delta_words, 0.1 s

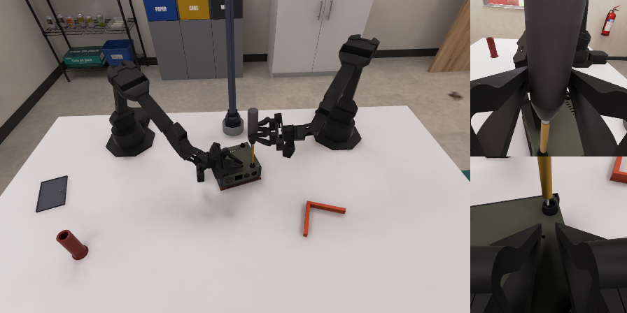R 0 722 663, 84 51 18, 21 0 -98, 14. L 42 574 673, -99 12 6, 6 0 100, 35. Camera 810, -2 71 70, 100 2 0

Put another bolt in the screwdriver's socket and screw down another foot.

R right 0 tipaway 0 open 1 L down 2 near 1 tipaway 0 close 10
